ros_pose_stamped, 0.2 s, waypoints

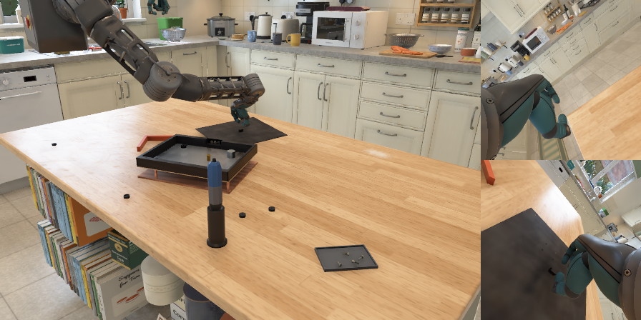R 591 -265 43, 25 10 -96, -3 100 9, 11, tips 17 29 106, 17 66 108, 6 44 75, -10 40 66. L 509 331 444, 0 0 -100, -99 -17 0, 16, tips 17 -25 107, 17 -68 107, 6 -43 74, -10 -41 66. Base. Camera -241 -1556 521, 50 78 -38, 84 -54 -1
right_pose: {position: {x: 0.5909, y: -0.2646, z: 0.0426}, orientation: {x: -0.010, y: 0.991, z: 0.047, w: 0.128}}
right_gripper: {position: 0.0111}
right_thumb: {thumb_x: 0.0173, thumb_y: 0.0287, thumb_z: 0.1060}
right_index: {index_x: 0.0174, index_y: 0.0657, index_z: 0.1078}
right_middle: {middle_x: 0.0063, middle_y: 0.0438, middle_z: 0.0745}
right_ring: {ring_x: -0.0099, ring_y: 0.0402, ring_z: 0.0658}
left_pose: {position: {x: 0.5094, y: 0.3315, z: 0.4441}, orientation: {x: -0.765, y: 0.644, z: 0.001, w: 0.001}}
left_gripper: {position: 0.0156}
left_thumb: {thumb_x: 0.0172, thumb_y: -0.0252, thumb_z: 0.1065}
left_index: {index_x: 0.0171, index_y: -0.0685, index_z: 0.1074}
left_middle: {middle_x: 0.0063, middle_y: -0.0432, middle_z: 0.0744}
left_ring: {ring_x: -0.0096, ring_y: -0.0407, ring_z: 0.0662}
base: {forward: 0.0000, left: 0.0000, turn_left: 0.000}

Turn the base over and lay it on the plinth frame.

right_pose: {position: {x: 0.5909, y: -0.2646, z: 0.0411}, orientation: {x: -0.010, y: 0.991, z: 0.047, w: 0.128}}
right_gripper: {position: 0.0103}
right_thumb: {thumb_x: 0.0171, thumb_y: 0.0287, thumb_z: 0.1061}
right_index: {index_x: 0.0173, index_y: 0.0656, index_z: 0.1078}
right_middle: {middle_x: 0.0063, middle_y: 0.0439, middle_z: 0.0748}
right_ring: {ring_x: -0.0099, ring_y: 0.0402, ring_z: 0.0666}
left_pose: {position: {x: 0.5094, y: 0.3315, z: 0.4442}, orientation: {x: -0.765, y: 0.644, z: 0.000, w: 0.002}}
left_gripper: {position: 0.0157}
left_thumb: {thumb_x: 0.0171, thumb_y: -0.0252, thumb_z: 0.1063}
left_index: {index_x: 0.0167, index_y: -0.0685, index_z: 0.1074}
left_middle: {middle_x: 0.0063, middle_y: -0.0433, middle_z: 0.0738}
left_ring: {ring_x: -0.0096, ring_y: -0.0407, ring_z: 0.0663}
